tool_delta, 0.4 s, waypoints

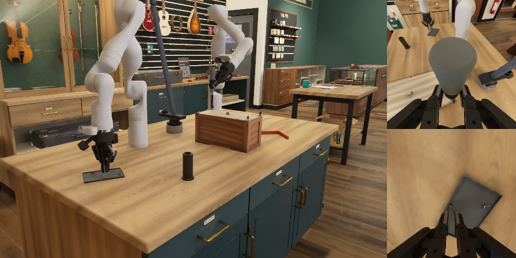R -329 413 1072, 0 100 -2, -77 1 64, 10. L 113 161 1676, -62 65 -44, -58 -1 82, 30. Camera 464, 0 24 97, 100 -1 0

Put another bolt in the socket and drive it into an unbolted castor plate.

R510507515499499497500 L502500498500499500470
